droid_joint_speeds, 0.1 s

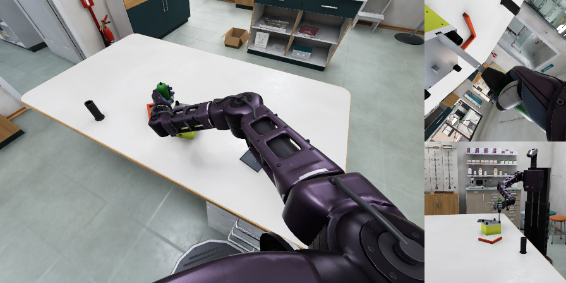R joints 75 9 -107 68 -7 -68 23, 693 -42 979, 70 -70 -14, 70 71 -7, 0, tips 13 36 100, 18 39 104, 5 29 100, -10 38 102, -24 40 91. Torso joints 707. Base. Head -18 54. Camera 120 -24 1419, 56 -18 -81, -31 -95 0

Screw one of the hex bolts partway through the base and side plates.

[0.00, 0.00, 0.00, 0.00, 0.00, 0.00, 0.00, 1.00, 0.000, 0.000, 0.000, 0.000, 0.000, 0.000, 0.000, 0.000, 0.000, 0.000, 0.000, 0.000, 0.000, 0.000, 0.000, 0.000, 0.000, 0.000, 0.00, 0.00, 0.00]
